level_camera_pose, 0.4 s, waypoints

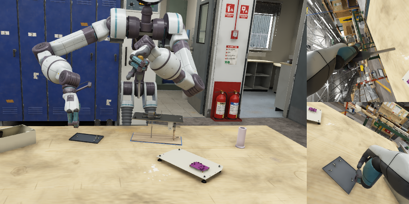R -352 468 1288, 12 99 2, 14 0 -99, 0, tips 24 46 133, 28 71 136, 9 54 92. L -7 155 1188, 57 39 -72, 76 7 64, 0, tips 84 -118 98, 31 -42 86, 8 -45 76. Base. Camera 532, 2 24 97, 100 -6 0
R412617572512599502514500401000t500500500i500500500m500500500 L498539547557539428576507564000t500500500i500500500m500500500 B500500500

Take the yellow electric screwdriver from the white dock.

Ri500499500 L476534543551539424581508559000t499500501i500499496m500496495
